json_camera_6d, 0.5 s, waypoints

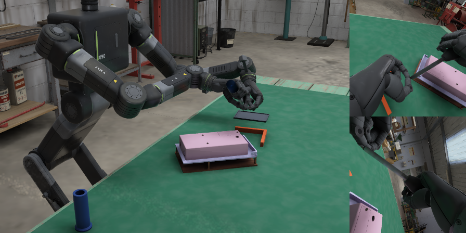R 249 -36 1529, 43 82 -38, 88 -48 -5, 0, tips 16 44 123, 23 52 125, 6 50 124, -10 37 75, -23 36 73. L 276 -28 1678, -55 78 -29, -78 -34 53, 0, tips 18 -39 106, 19 -51 108, 6 -45 63, -10 -43 56, -22 -42 51. Base. Camera 719, -1 -93 -37
{"right": {"position": [0.249, -0.036, 1.529], "rotation": [0.226, 0.307, 0.924, 0.876, -0.480, -0.055], "gripper": 0.000, "thumb": [0.016, 0.044, 0.123], "index": [0.023, 0.052, 0.125], "middle": [0.006, 0.050, 0.124], "ring": [-0.010, 0.037, 0.075], "little": [-0.023, 0.036, 0.073]}, "left": {"position": [0.276, -0.028, 1.678], "rotation": [-0.313, -0.515, -0.798, -0.777, -0.344, 0.527], "gripper": 0.000, "thumb": [0.018, -0.039, 0.106], "index": [0.019, -0.051, 0.108], "middle": [0.006, -0.045, 0.063], "ring": [-0.010, -0.043, 0.056], "little": [-0.022, -0.042, 0.051]}, "base": [0.000, 0.000, 0.000]}

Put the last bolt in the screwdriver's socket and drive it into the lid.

{"right": {"position": [0.249, -0.036, 1.530], "rotation": [0.226, 0.308, 0.924, 0.878, -0.476, -0.056], "gripper": 0.000, "thumb": [0.016, 0.049, 0.120], "index": [0.022, 0.046, 0.124], "middle": [0.006, 0.048, 0.123], "ring": [-0.010, 0.040, 0.065], "little": [-0.021, 0.039, 0.059]}, "left": {"position": [0.278, -0.027, 1.675], "rotation": [-0.314, -0.516, -0.797, -0.776, -0.343, 0.528], "gripper": 0.000, "thumb": [0.022, -0.054, 0.096], "index": [0.022, -0.038, 0.099], "middle": [0.006, -0.045, 0.064], "ring": [-0.011, -0.042, 0.057], "little": [-0.021, -0.042, 0.051]}, "base": [0.000, 0.000, 0.000]}
